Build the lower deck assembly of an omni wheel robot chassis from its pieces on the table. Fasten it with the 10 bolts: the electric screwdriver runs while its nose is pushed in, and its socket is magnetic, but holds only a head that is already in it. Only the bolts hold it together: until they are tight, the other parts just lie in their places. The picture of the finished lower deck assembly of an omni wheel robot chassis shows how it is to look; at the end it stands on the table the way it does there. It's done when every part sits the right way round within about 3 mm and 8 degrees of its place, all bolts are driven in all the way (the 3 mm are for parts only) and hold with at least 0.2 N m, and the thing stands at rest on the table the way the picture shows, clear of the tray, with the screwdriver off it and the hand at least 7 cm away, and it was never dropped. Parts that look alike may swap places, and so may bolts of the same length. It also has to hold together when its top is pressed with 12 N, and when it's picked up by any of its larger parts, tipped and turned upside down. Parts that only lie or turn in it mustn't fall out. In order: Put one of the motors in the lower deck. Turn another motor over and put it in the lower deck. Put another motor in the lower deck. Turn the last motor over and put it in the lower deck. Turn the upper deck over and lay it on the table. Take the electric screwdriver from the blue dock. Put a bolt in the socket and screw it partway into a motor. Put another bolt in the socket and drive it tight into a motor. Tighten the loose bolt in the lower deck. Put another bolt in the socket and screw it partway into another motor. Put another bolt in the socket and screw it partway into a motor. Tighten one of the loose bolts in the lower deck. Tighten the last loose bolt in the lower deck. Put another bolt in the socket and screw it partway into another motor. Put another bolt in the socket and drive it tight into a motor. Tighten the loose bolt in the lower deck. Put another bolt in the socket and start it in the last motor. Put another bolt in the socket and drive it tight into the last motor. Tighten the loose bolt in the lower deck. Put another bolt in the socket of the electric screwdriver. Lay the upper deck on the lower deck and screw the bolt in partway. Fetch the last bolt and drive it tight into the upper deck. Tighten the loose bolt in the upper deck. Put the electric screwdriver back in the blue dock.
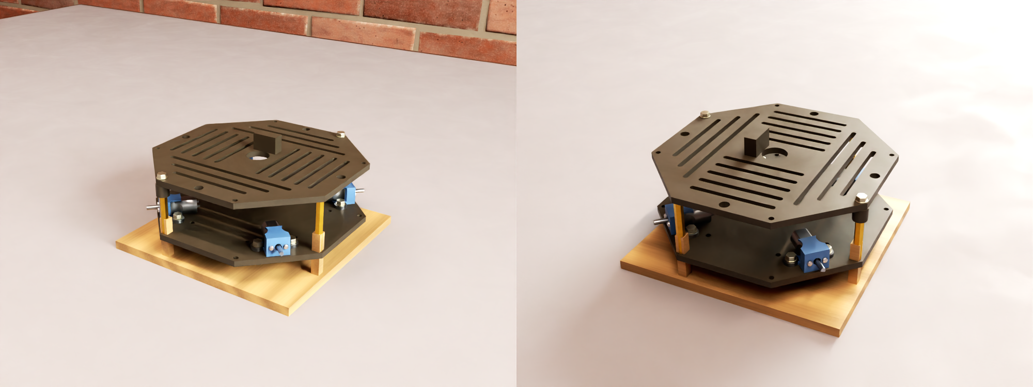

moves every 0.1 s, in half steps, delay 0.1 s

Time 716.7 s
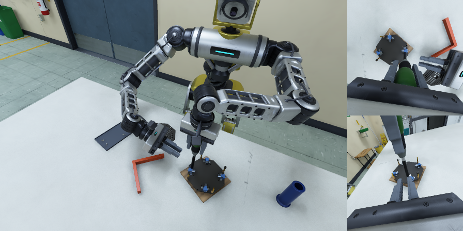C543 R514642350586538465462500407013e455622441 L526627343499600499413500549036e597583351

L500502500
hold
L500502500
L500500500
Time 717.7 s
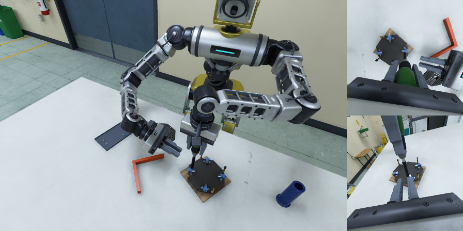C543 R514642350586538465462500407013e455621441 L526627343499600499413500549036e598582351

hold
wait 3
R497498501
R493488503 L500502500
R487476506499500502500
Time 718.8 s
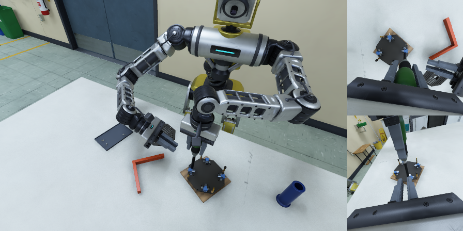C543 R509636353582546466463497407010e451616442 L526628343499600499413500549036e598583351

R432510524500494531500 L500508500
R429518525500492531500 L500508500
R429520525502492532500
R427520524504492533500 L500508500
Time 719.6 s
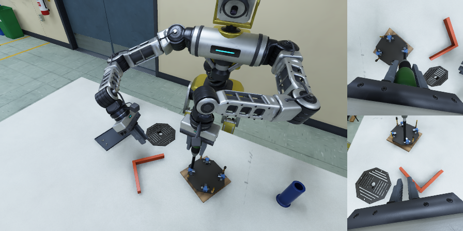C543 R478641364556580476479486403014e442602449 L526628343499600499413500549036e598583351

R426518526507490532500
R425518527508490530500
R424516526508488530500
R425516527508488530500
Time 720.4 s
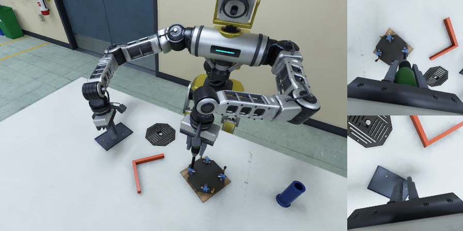C543 R445648376516598492503491400013e439595453 L526628343499600499413500549036e598583351

R439518520511490525500
R456524515508492521500
R479526508504496512500
R493524503
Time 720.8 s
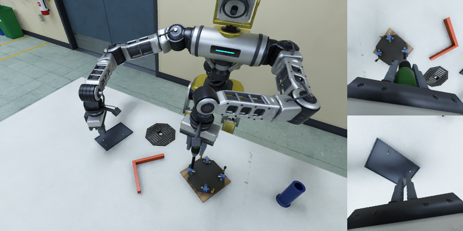C543 R431653381497600499511500401009e439595453 L526628343499600499413500549036e598583351

R500516500 L500502500
L500498500
hold
hold
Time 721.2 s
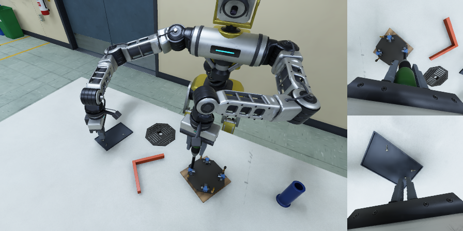C543 R430656381496600500511500401009e439596453 L526628343499600499413500549036e598583351

hold
hold
Le504482498
hold
hold
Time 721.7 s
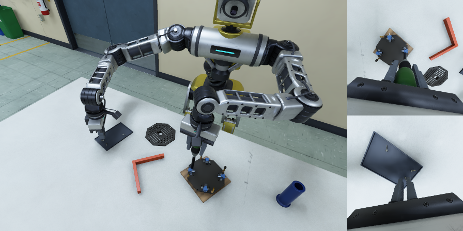C543 R431656381496600500511500401009e439596453 L526628343499600499413500549036e598581351

hold
hold
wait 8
R500502500500498500500
R500512500500492500500
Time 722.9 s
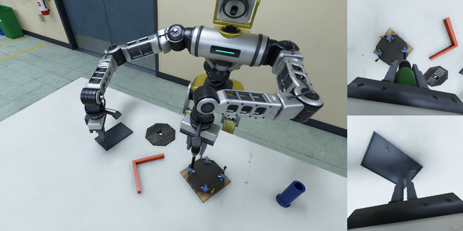C543 R431656381496600500511500401009e439596453 L526628343499600499413500549036e598580351

R500524500500488500500
R500526500500490500500
R500522500500494500500
R500520500
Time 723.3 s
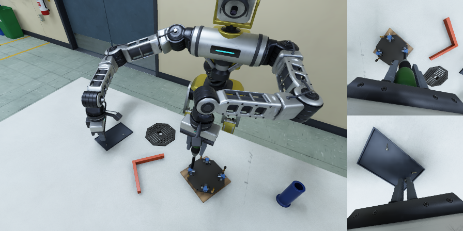C543 R430661381496600499518500402009e440597452 L526628343499600499413500549036e598580351

R500516500
R500510500
R500504500500500500497
hold
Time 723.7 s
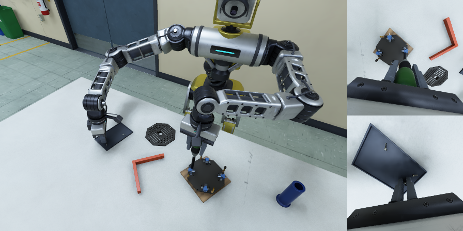C543 R431663381496600499519500402008e440598452 L526628343499600499413500549036e598580351

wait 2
R499500502
R501492503
R504484505
R509488508
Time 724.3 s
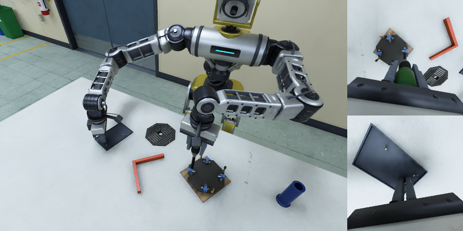C543 R431663381496600499519500402006e440598453 L526628343499600499413500549036e598580351

R512500512
R507510509
R502514504
hold
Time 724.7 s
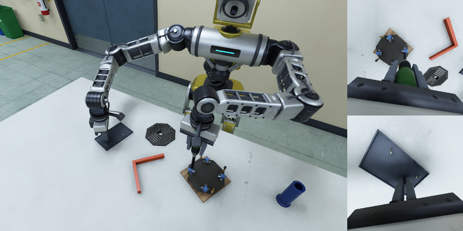C543 R432662383496600499519500402006e439597455 L526628343499600499413500549036e598580351

R500502500500500500503
hold
hold
R497484498
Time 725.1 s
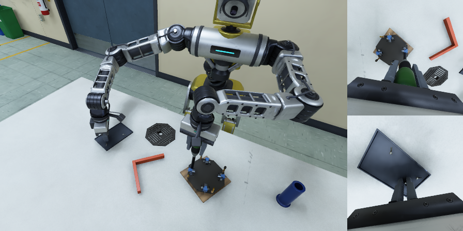C543 R433663383496600499519500402009e439597455 L526628343499600499413500549036e598580351

R492468498
R483466497
R479472497
R483482497
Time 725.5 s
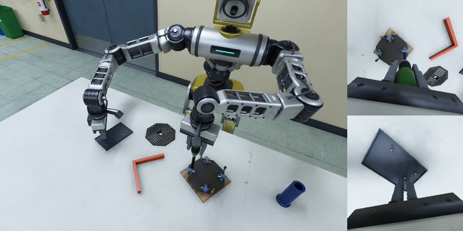C543 R431658383496600499519500402009e439596455 L526628343499600499413500549036e598580351

hold
hold
hold
hold
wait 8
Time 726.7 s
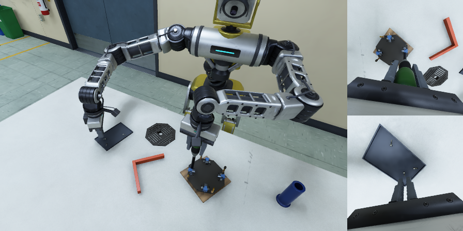C543 R429656382496600499519500402009e439595454 L526628343499600499413500549036e598580351

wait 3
R500510500500504500500
R499524502502512501500
R499530502502512501500
R500526500500506500500
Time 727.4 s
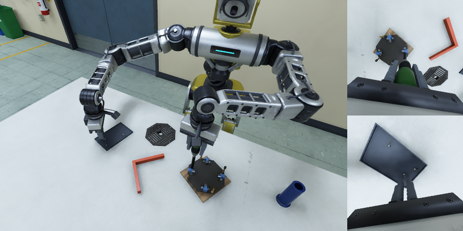C543 R428659383496600500514501401009e439596454 L526628343499600499413500549036e598580351

R500520500
R500516500
R500512500
R500506500500500500497
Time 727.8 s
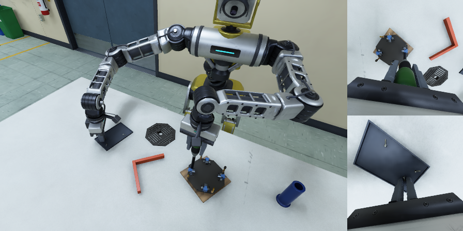C543 R428663383496600500512501401009e440597453 L526628343499600499413500549036e598580351

hold
R501504503500500500497
hold
hold
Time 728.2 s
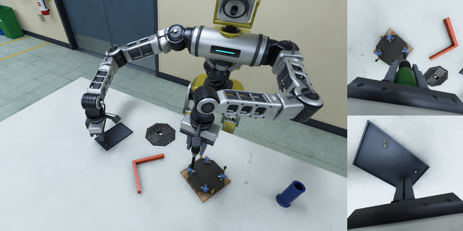C543 R428663383496600500512500401002e440598453 L526628343499600499413500549036e598580351

R499504502500500500506
hold
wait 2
R499504502502500501500
hold
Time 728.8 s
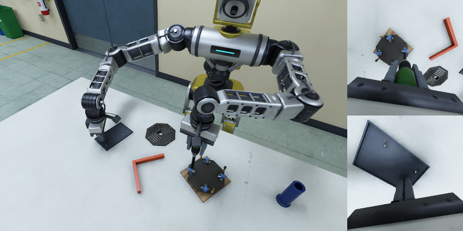C543 R428663382496600499512500401002e440597454 L526628343499600499413500549036e598580351

hold
hold
hold
hold
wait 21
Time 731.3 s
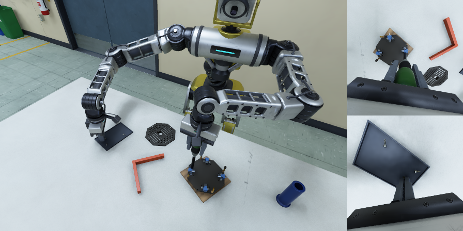C543 R428663383496600500512500401002e440598453 L526628343499600499413500549036e598580351

hold
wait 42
R499498502500500500508
R501482503
R509464496499500497500
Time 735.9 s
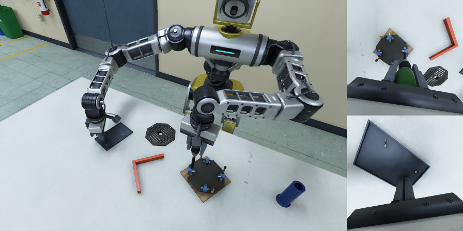C543 R428663383496600500512500401002e440597454 L526628343499600499413500549036e598580351

R530462481501502491500
R553470466499502486500
R572482454499504483500
R583488447499504478500
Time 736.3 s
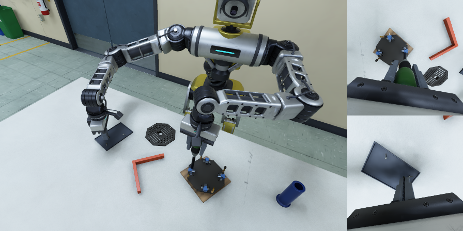C543 R439655376505600499510498401002e440598449 L526628343499600499413500549036e598580351

R589492446500504477500
R589492446498504476500
R590490447498504473500
R593490446499506471500
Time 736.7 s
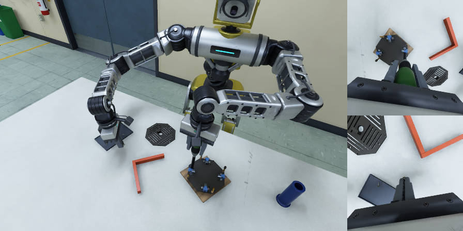C543 R456653366521598498507497400002e443601440 L526628343499600499413500549036e598580351

R591490445498506468500
R590488447499506467500
R590486447500506465500
R590486447500506465500
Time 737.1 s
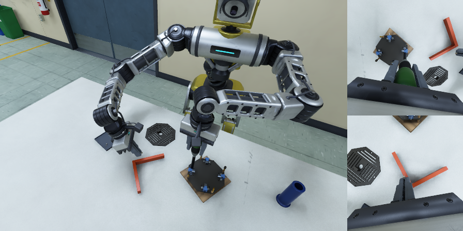C543 R477651354544589496501495400002e450605429 L526628343499600499413500549036e598580351

R590488447500506465500
R590488447501504468500
R590486447500504469500
R589486449501504471500
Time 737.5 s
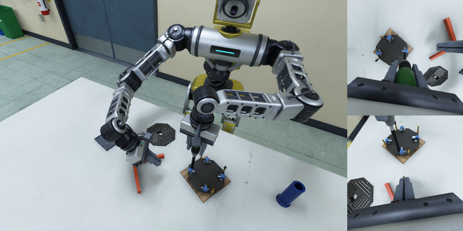C543 R497648342566575495497496400002e459609418 L526628343499600499413500549036e598580351

R586490449502504473500
R585496451500504477500
R583508459499504478500
R579520470500502481500
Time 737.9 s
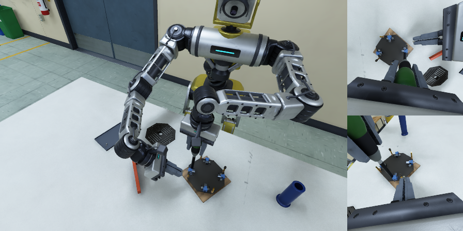C543 R517646331580560494494498400002e472611407 L526628343499600499413500549036e598580351

R571530479500502484500
R557532487501502487500
R531526495
R513518498
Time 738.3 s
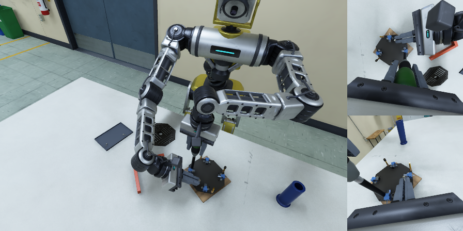C543 R531653327586551494492500400002e483613402 L526628343499600499413500549036e598580351

R504514500
R504514500
R503514499
R503512499
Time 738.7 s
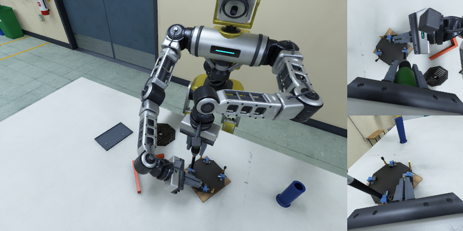C543 R532656327586551493492500400002e486614401 L526628343499600499413500549036e598580351

R503506499
hold
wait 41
R500508500 L500500500
R500512500 L500498500
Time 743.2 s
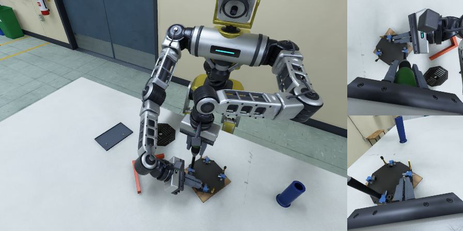C543 R532656327586550493492500400002e486614401 L526628343499600499413500549036e598580351

R497514501 L500494500
L500488500
L502476501501500503500
L505466499501500505500
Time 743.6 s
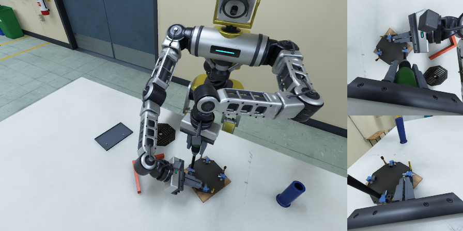C543 R532656327587549493493500400002e487613401 L526626344499600499413500549036e598580351

R500512500 L516466489502500513500
R500510500 L532470477502500520500
R500508500 L546484462502500527500
R502506501 L553496450503500530500
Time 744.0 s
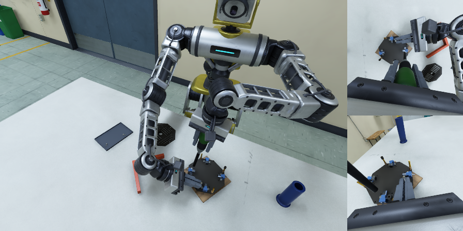C543 R532656327586550493493500400002e487613401 L531619341487599500413489549036e606579349

L556504445503500530500
L555508447501500529500
L546510455502500524500
L531510467501500517500
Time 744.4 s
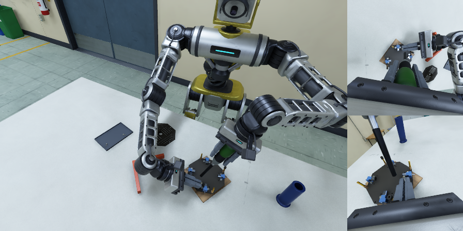C543 R532656327586550493492500400002e486614401 L544621329465594501418469548036e627585350

L517506483501500510500
L506502494
L501500498
hold
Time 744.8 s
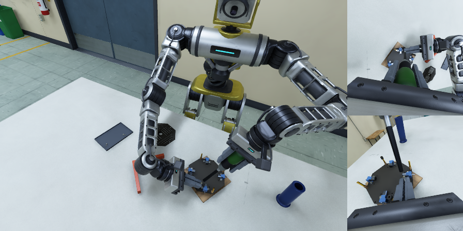C543 R532656327586550493492500400002e486614401 L547622326459591502421463548036e634587352

hold
hold
hold
hold
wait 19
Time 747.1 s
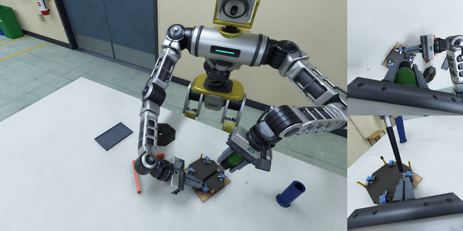C543 R532656327586550493492500400002e486614401 L547622326459591502420463548036e634587352

hold
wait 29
L498504499
L494512499
L493514500
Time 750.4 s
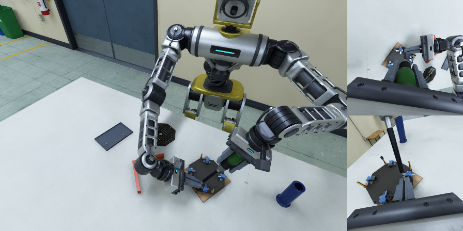C543 R532656327586550493492500400002e486614401 L546623326459591502420463548036e634588352

L496510500
L496508500
L497508501
L497506501
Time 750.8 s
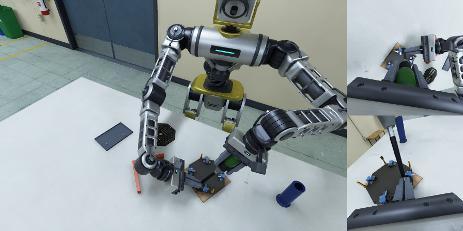C543 R532656327586550493492500400002e486614401 L545626326459591502420463548036e633589352

L497506501
L496510500
L496512500
L493512500
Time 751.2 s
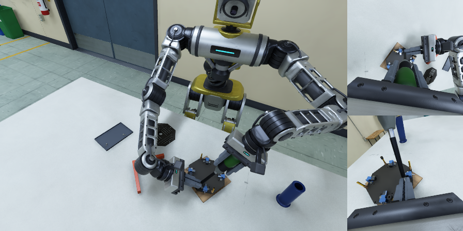C543 R532656327586551493492500400003e486614401 L545626326459591502420463548036e633589352

L492512502
hold
hold
L497502501
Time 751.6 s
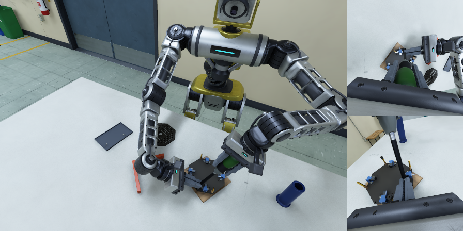C543 R532656327586550493492500400003e486614401 L544627326460591502420464548036e632589352

L500498500
R503506499 L500496500
hold
hold
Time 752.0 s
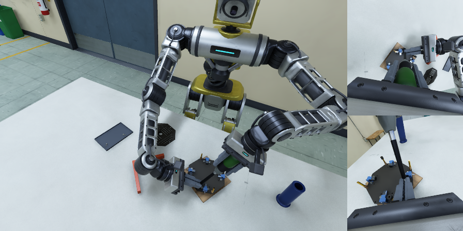C543 R532656327586550493492500400002e486613401 L545627326459591502420464548036e632589352

hold
Le498514503
hold
hold
hold
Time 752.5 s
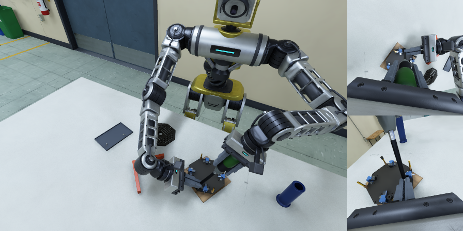C543 R532656327586550493492500400002e487613401 L545626326460591502420464548036e632591353

hold
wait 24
R503506499502500501514
R503506499502500501511
hold
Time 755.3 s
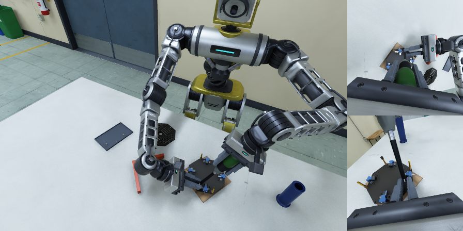C543 R533656327586550494493500400013e487613400 L544626326459591502420463548036e632591353

hold
R499506502 L501498498
L504496498
L505488499
L507476500499500497500
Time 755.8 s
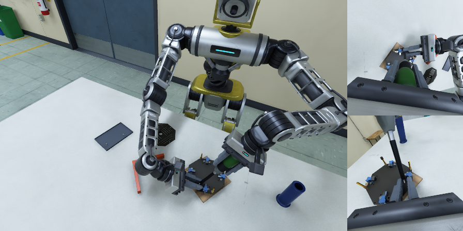C543 R533656327586550494493500400013e487613400 L545626326459591502420463548036e632590353

L500472504498500492500
L479474515499500483500
R499502502 L461480526498500476500
R497496501 L449486530498500473500
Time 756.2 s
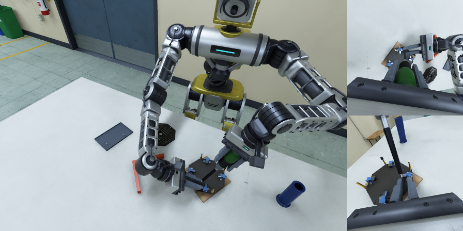C543 R533656327586550494493500400013e487613400 L544621327465594501418469548036e628587351

R497492501 L444492534498500473500
L445494537498500473500
L450500533498500476500
L456514523497500477500
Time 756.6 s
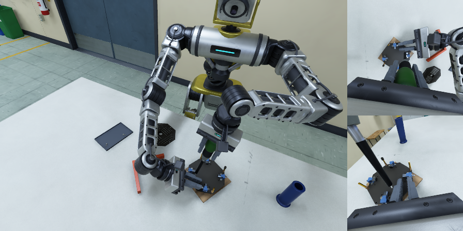C543 R532655327586551494492501400013e486613401 L532619335486599500414488549036e608580349

L470522515497500482500
L487522506
L497516501501500498500
L501508498
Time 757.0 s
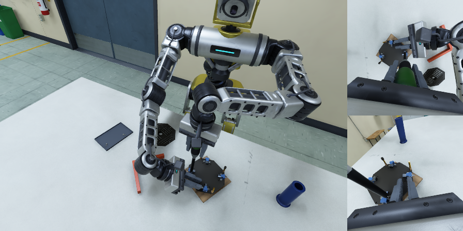C543 R532655327586551494492501400013e486613401 L525623338499600498413500549036e596579352

hold
hold
hold
Re485494502
Re485494502
